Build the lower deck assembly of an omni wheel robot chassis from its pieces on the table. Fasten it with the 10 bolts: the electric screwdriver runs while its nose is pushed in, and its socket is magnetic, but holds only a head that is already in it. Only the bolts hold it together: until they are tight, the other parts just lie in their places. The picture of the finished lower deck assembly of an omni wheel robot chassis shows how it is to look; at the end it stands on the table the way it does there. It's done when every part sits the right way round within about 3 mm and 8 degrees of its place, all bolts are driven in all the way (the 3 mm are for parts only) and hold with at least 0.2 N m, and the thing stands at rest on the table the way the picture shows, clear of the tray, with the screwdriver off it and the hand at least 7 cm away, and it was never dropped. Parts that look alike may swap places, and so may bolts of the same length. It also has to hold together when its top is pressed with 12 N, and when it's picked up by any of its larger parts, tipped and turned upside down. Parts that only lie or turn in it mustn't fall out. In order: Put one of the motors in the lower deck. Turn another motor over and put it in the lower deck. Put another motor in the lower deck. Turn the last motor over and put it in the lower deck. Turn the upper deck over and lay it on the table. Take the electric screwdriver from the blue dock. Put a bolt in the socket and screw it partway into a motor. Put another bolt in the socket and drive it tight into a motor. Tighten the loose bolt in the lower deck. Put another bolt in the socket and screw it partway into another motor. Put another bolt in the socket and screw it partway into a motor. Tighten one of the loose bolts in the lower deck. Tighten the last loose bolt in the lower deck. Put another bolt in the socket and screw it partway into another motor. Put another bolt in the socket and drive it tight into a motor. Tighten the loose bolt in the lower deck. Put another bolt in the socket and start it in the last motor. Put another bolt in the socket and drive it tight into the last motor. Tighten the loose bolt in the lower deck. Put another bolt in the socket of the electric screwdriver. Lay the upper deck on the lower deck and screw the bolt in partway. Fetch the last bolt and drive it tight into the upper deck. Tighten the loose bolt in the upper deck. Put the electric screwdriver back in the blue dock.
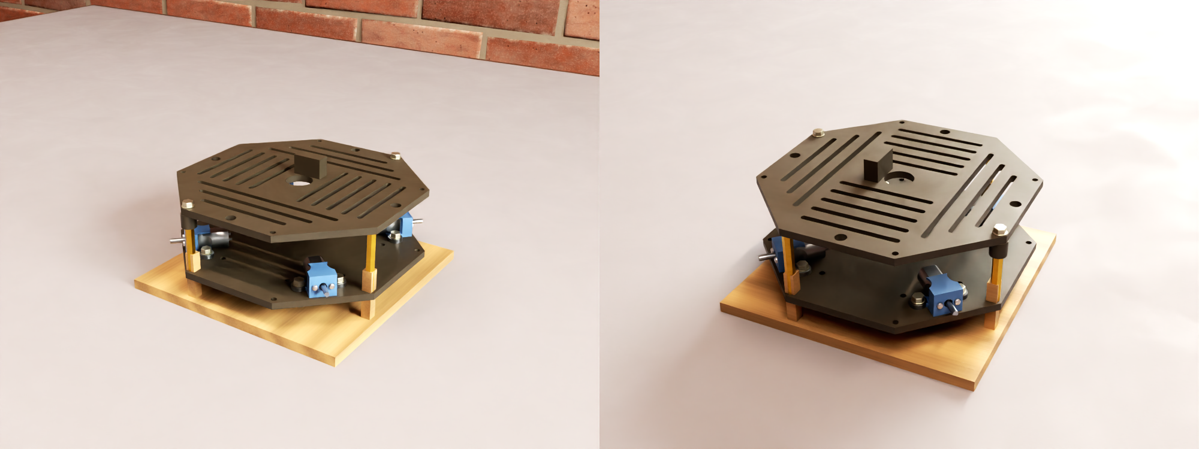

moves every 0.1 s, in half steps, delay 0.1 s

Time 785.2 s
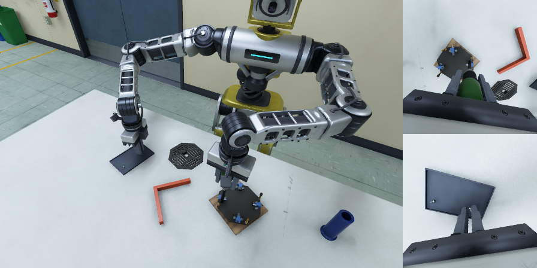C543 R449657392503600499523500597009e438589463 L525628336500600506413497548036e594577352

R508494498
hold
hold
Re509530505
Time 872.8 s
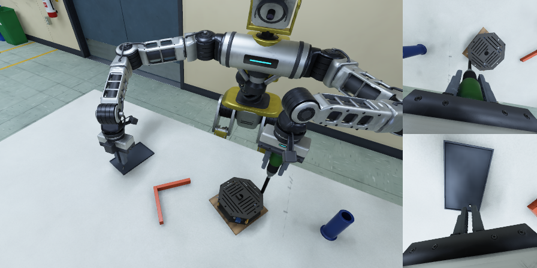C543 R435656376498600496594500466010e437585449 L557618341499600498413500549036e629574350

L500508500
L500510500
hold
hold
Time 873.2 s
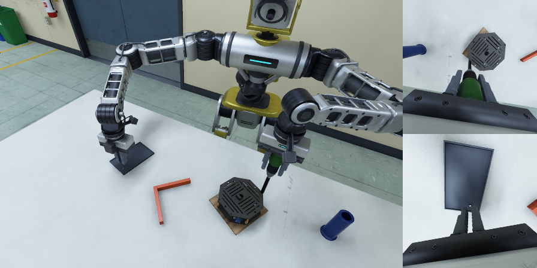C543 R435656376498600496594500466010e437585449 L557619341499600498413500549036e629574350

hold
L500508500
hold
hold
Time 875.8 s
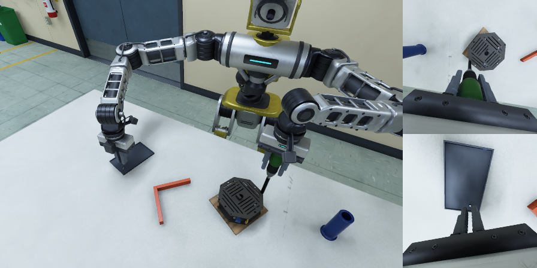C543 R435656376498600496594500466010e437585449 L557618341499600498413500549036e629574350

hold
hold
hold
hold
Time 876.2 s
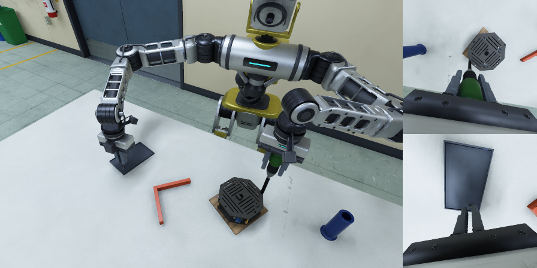C543 R435656376498600496594500466010e437587449 L557618341499600498413500549036e628579350

hold
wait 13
R500506500
R502518501
R502528501502502501500
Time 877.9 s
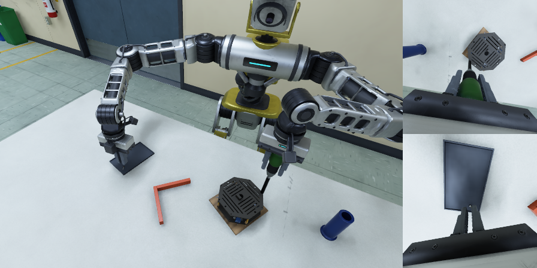C543 R435657376498600496594500466010e437587449 L557618341499600498413500549036e628579350

R500526500
R501520498
R502518501
R500516500
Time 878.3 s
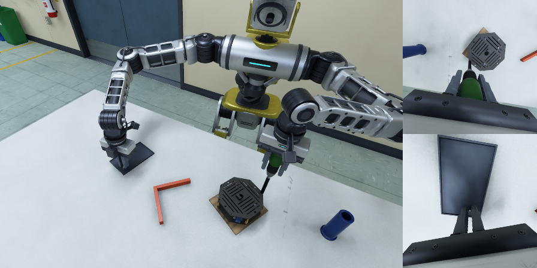C543 R435662376498600497594501465010e438589448 L557618341499600498413500549036e628579350

hold
R500502500500500500497
hold
hold
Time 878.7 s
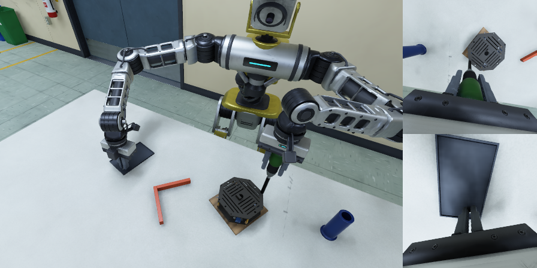C543 R435663376498600497594501465006e438590448 L557618341499600498413500549036e628579350

hold
R500498500500500500497
R499488502500502500500
R501482503500510500500
R505488503500522500500
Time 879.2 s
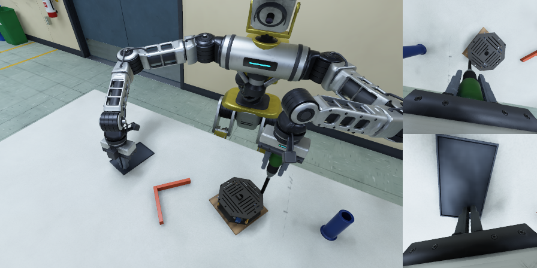C543 R435662377498600497594501465006e438589448 L557618341499600498413500549036e628579350

R509498505500530500500
R508500507500532500500
R508500507500530500500
R506504506500524500500
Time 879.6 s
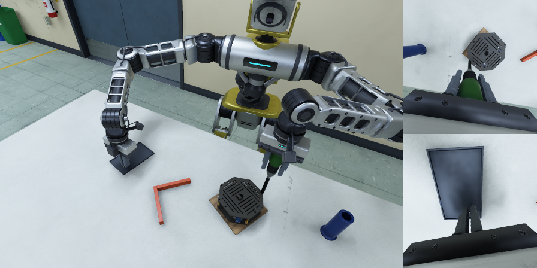C543 R436661378497600497584501446006e437589449 L557618341499600498413500549036e628579350

R502508504500516500500
R501512503500508500500
R500512500
hold
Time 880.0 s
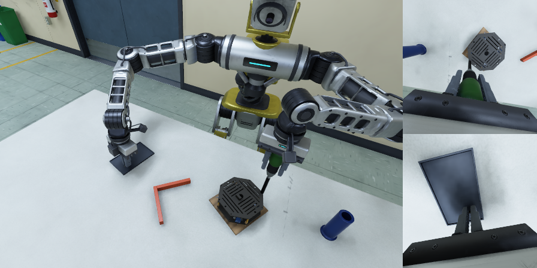C543 R437662379497600498576501436006e437589450 L557618341499600498413500549036e628579350

R500502500500500500503
hold
R500496500500496500500
R500486500500488500500
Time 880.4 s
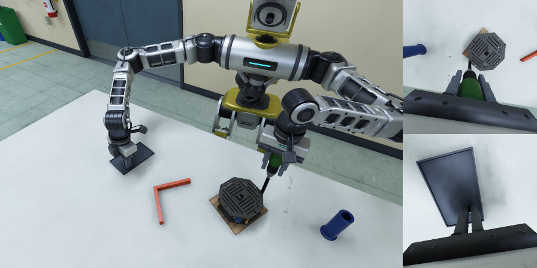C543 R437663379497600498576501435008e437590450 L557618341499600498413500549036e628579350

R499476497500480500500
R495474490500474500500
R491476483500474500500
R491480483500478500500
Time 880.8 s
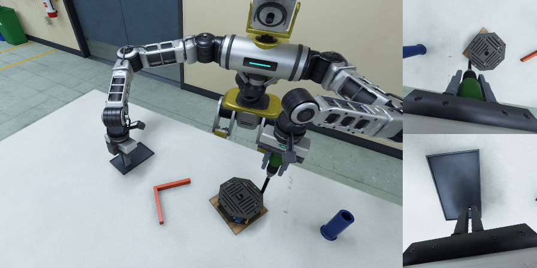C543 R437659378497600497585501447008e437589450 L557618341499600498413500549036e628579350

R494486487500484500500
hold
R500498500500498500500
hold
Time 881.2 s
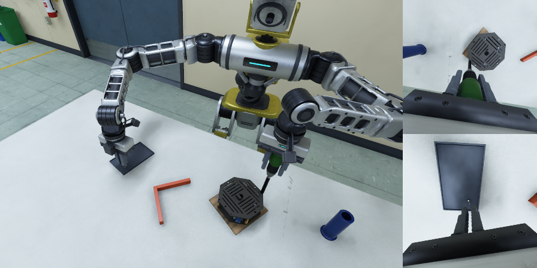C543 R435656375498600497590501457008e438588448 L557618341499600498413500549036e628579350

R500500500
hold
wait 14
R500510500
R498524499
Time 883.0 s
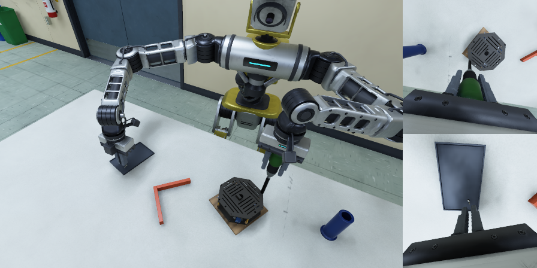C543 R436656375498600497590501457008e437588448 L557618341499600498413500549036e628579350

R498528499
R500524500501500498500
R500520500
R500518500
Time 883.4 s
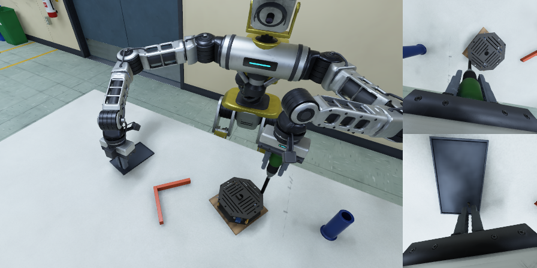C543 R435662375499600498591500457008e438590446 L557618341499600498413500549036e628579350

R500512500
R500506500500500500497
hold
R500504500500500500497
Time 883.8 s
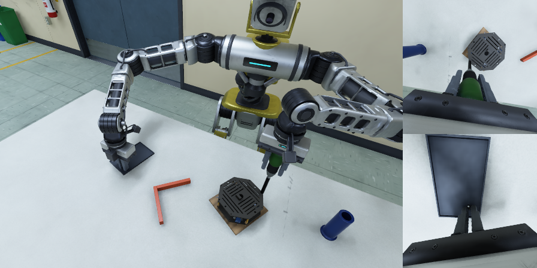C543 R435663375499600497591500457002e438591446 L557618341499600498413500549036e628579350

hold
hold
R500504500499500502506
hold
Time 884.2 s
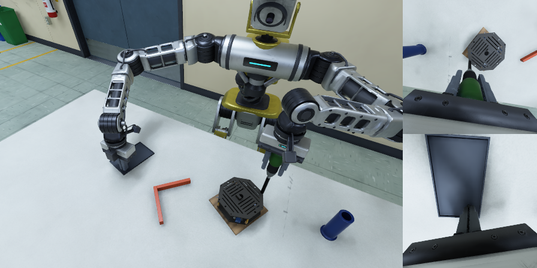C543 R435663375499600497590500457002e438591446 L557618341499600498413500549036e628579350

hold
hold
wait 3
Re502518504
hold
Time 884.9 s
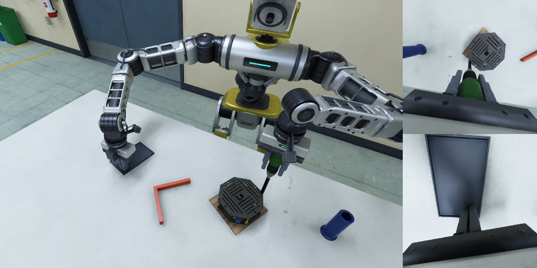C543 R435663375498600497591501457002e438591446 L557618341499600498413500549036e628579350

hold
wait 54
R500504500500500500508
R500490500
R503472499499502497500
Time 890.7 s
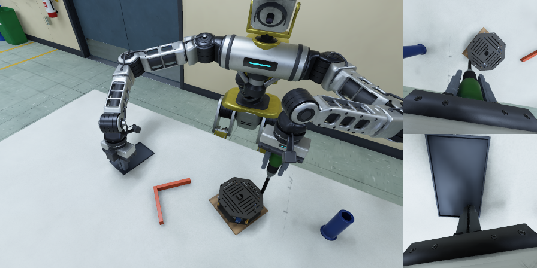C543 R435663375498600497590501457002e438593447 L557618341499600498413500549036e628579350

R522458495498510492500
R555460486496520484500
R581468478495528478500
R595476473493532473500
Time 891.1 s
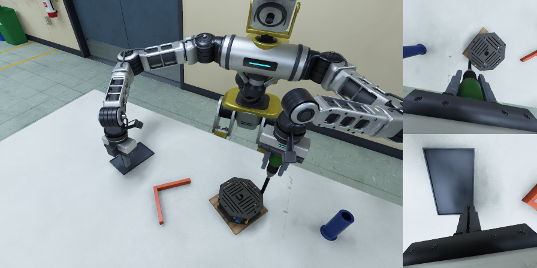C543 R441656373504600495587494450002e438591448 L557618341499600498413500549036e628579350

R605478470493536468500
R609478470497542463500
R611478471501546456500
R611476471504548451500
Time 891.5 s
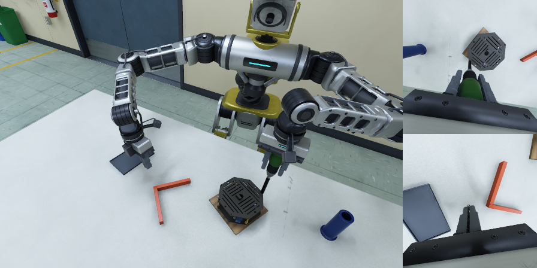C543 R467650366528595486561471426002e439594445 L557618341499600498413500549036e628579350

R609474470506550448500
R607474469510550445500e506516490
R609474470515546444500
R607474469518542443500
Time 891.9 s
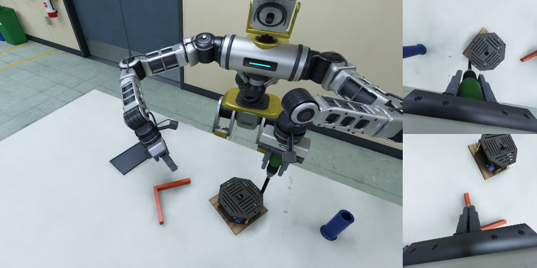C543 R488645361553581476521460411002e440597443 L557618341499600498413500549036e628579350

R606476471519536446500
R604476471521530450500
R601484472521526454500
R597496470519522457500
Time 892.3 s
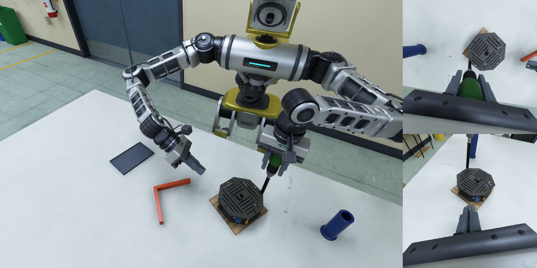C543 R512640354575559469481475405002e444603438 L557618341499600498413500549036e628579350

R589510472517516464500
R579522473515512472500e538540464
R556524480510508480500
R527522490
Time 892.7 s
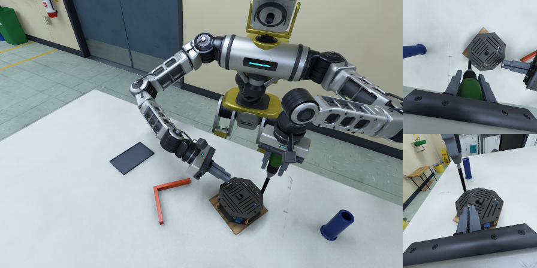C543 R532641348585541465464496407002e451613430 L557618341499600498413500549036e628579350

R508518495
R507514497
R507514497
R507514497
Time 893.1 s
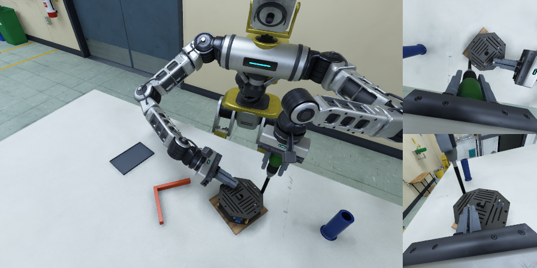C543 R537645346585538465462499407002e454616428 L557618341499600498413500549036e628579350

R505510499
hold
hold
hold
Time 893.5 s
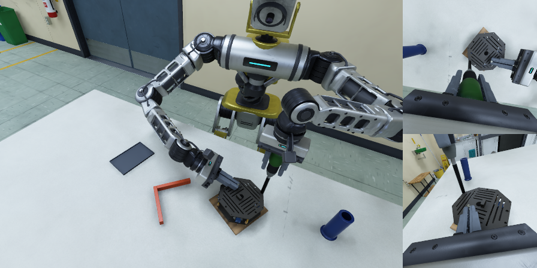C543 R538646345586538464462498407002e455617427 L557618341499600498413500549036e628579350

hold
hold
hold
hold
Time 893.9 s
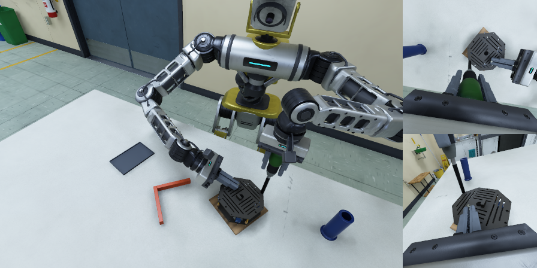C543 R538646345586538464462498407002e455617427 L557618341499600498413500549036e628579350

hold
hold
hold
hold
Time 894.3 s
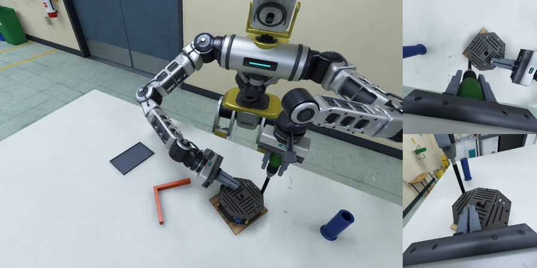C543 R538646345586538464462498407002e455617427 L557618341499600498413500549036e628579350

hold
hold
hold
hold
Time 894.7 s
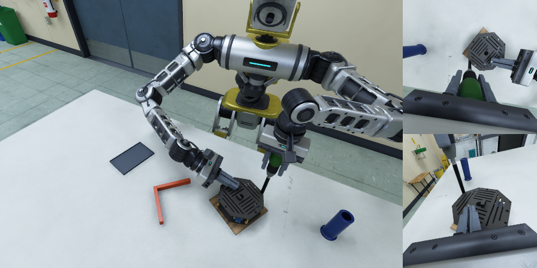C543 R538646345586538464462498407002e455617427 L557618341499600498413500549036e628579350

hold
hold
hold
hold
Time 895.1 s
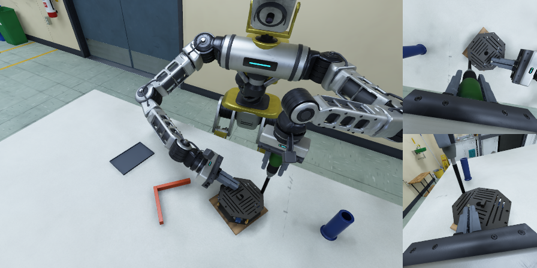C543 R538646345586538464462498407002e455617427 L557618341499600498413500549036e628579350

hold
hold
hold
hold
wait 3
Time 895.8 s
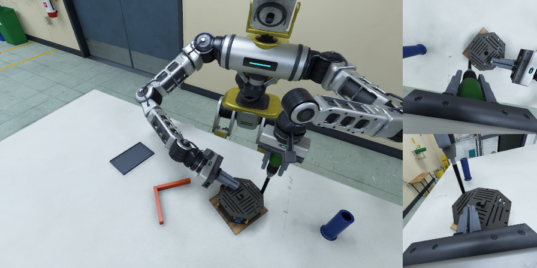C543 R538646345586538464462498407002e455617427 L557618341499600498413500549036e628579350

hold
hold
hold
hold
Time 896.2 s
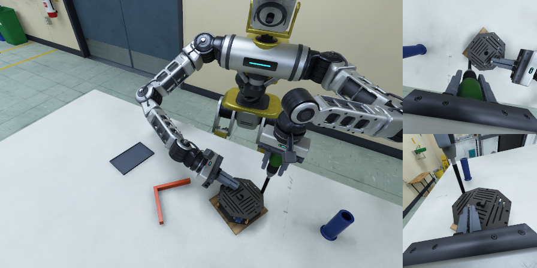C543 R538646345586538464462498407002e455617427 L557618341499600498413500549036e628579350

hold
hold
hold
hold
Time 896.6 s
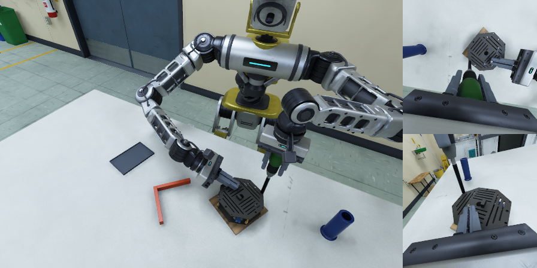C543 R538646345586538464462498407002e455617427 L557618341499600498413500549036e628579350

hold
hold
hold
R499508502
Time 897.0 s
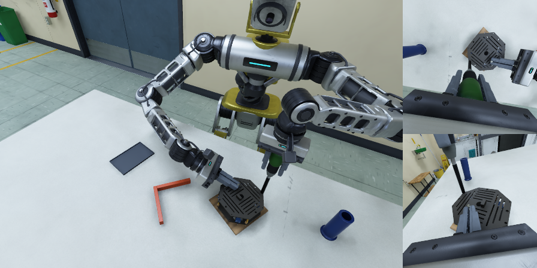C543 R538646345586538464462498407002e455617427 L557618341499600498413500549036e628579350

R499510502 L500498500
R496514502 L500496500
L500492500
L500486500
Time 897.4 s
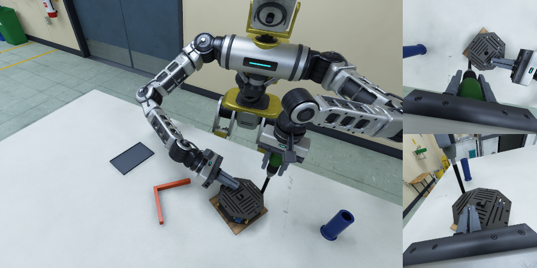C543 R538646345586536464462498407002e456618428 L557618341499600498413500549036e628579350

L501474498
L501466498501500503500
L497464498504500509500
R499510502 L492468498507500516500
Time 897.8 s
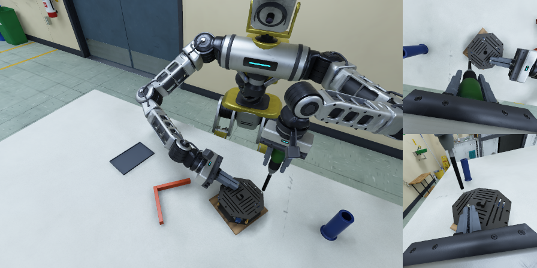C543 R538646345586537464462498407002e456618428 L557614341498600499413499549036e628577350

R499508502 L481480500507500520500
L470494503505498519500
R500506500 L464502506506500517500
L461504507506500517500
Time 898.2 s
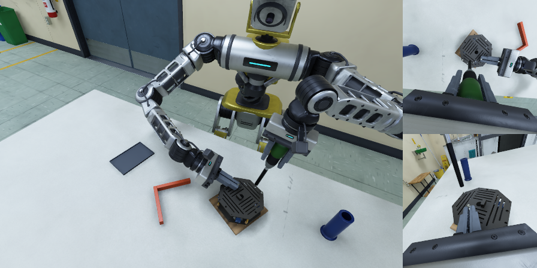C543 R538646345586537464462498407002e455617428 L553609341484599503414485548036e630577350

L469504505505500515500
L480506502504500509500
L490504501501500505500
hold
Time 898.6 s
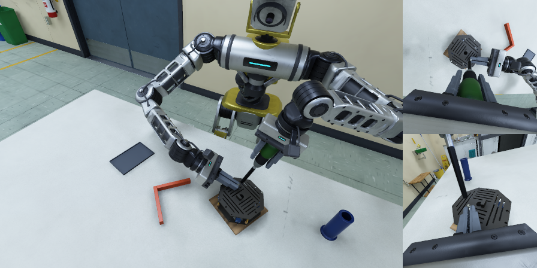C543 R538646345586538465462498407002e456617427 L547611342474596507416474547036e628580350

hold
hold
Re511522509 Le496512500
hold
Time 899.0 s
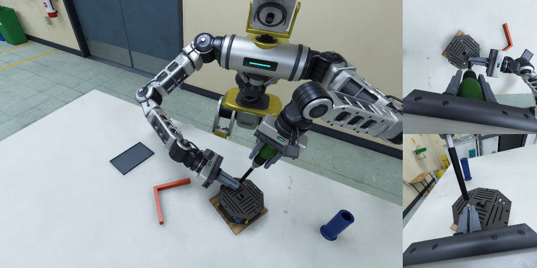C543 R538646345586538465462498407002e455617427 L546611343473596507416473547036e629581350

hold
hold
hold
hold
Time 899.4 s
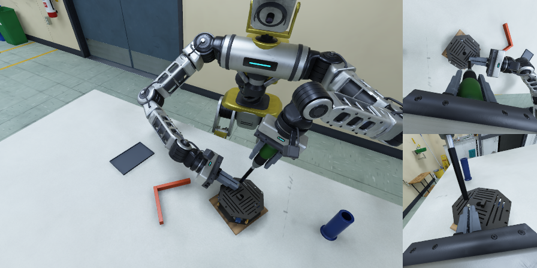C543 R538646345586538465462498407002e457620428 L546611343473596507416474547036e628582350

hold
hold
hold
hold
hold
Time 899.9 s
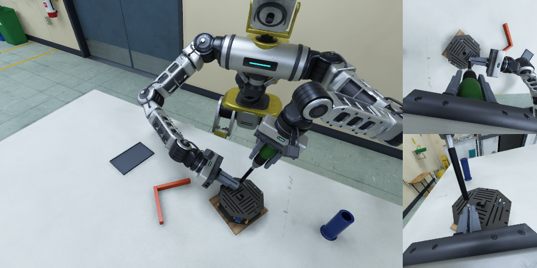C543 R538646345586538465462498407002e457620428 L546611343473596507416474547036e628582350

hold
hold
hold
hold
hold
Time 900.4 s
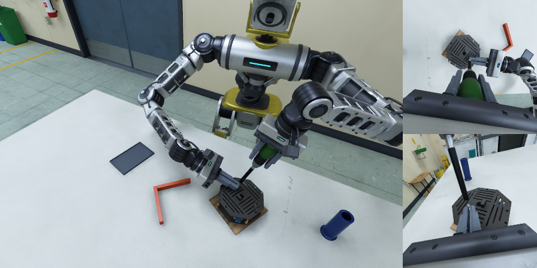C543 R538646345586538465462498407002e457620428 L546611343473596507416474547036e628582350

hold
hold
hold
hold
